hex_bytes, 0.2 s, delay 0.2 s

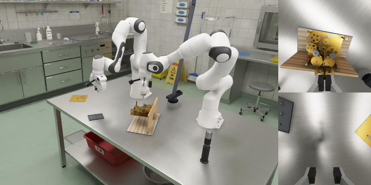R -320 703 1711, -8 99 6, -64 -10 76, 32. L 49 611 1472, -4 100 3, 8 -3 100, 2. Camera 858, 1 39 92, 100 -3 0

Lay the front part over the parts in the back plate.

9089ED8AC7E481DA999F080581794080280E814FE8
